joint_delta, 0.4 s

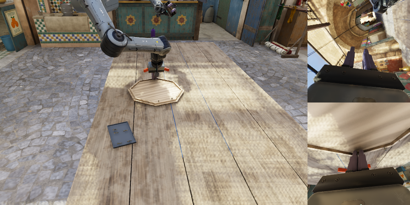R joints 38 36 -68 94 -69 -15 20, 354 -87 34, -18 41 -89, -93 -36 2, 6. L joints 81 76 -120 117 33 43 130, 426 166 411, 20 -96 21, 61 -5 -79, 27. Torso joints 479. Base. Camera 537 -1257 595, -13 83 -54, 99 16 1

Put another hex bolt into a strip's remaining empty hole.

R497499498496505498496494 L500500500500499500500500
